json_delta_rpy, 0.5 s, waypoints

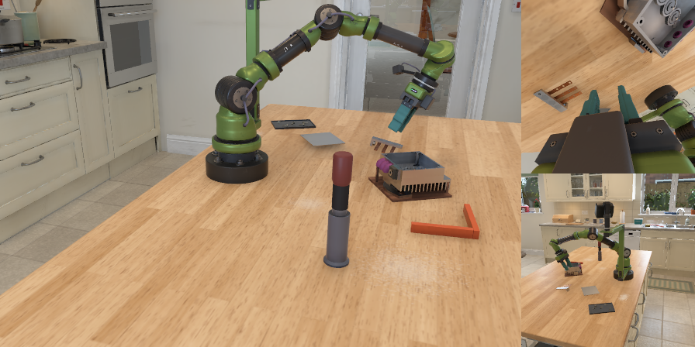R 398 199 114, -43 -13 -89, -22 -94 25, 36. Camera 464 -1164 485, -30 88 -36, 95 32 0

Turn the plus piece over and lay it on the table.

{"arm": {"position": {"x": -11.3, "y": 33.1, "z": -5.0}, "rotation": {"roll": 13.0, "pitch": -2.6, "yaw": 27.5}}}
